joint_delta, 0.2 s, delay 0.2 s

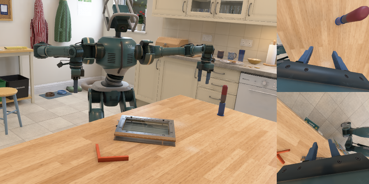R joints 95 66 -87 105 -86 97 135, 436 -331 196, 0 0 -100, -100 10 0, 36. L joints 125 82 -114 94 96 -100 113, 400 492 228, 0 0 -100, 98 19 0, 64. Torso joints 340. Base. Camera 1875 -487 614, -90 33 -28, 32 94 7

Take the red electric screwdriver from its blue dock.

R499500499500499498500500 L494429482265502504441500 T501 B500500500
